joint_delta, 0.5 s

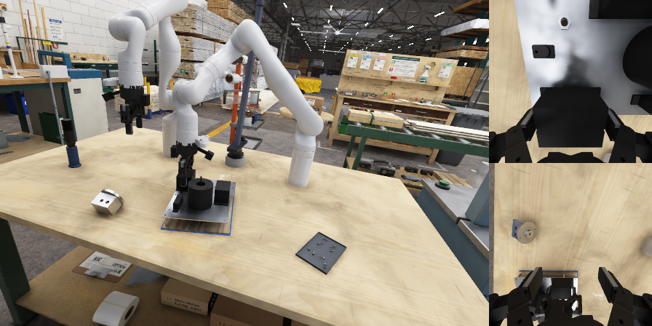R joints 42 12 37 109 -8 62 -75, 407 -262 241, 0 0 -100, -96 -29 0, 81. L joints 72 46 37 92 -32 53 -131, 385 -68 77, 0 0 -100, 96 28 0, 84. Camera 1110 328 501, -89 -22 -39, -28 95 10

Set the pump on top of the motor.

R433582466442454513669498 L517441531465545585468500
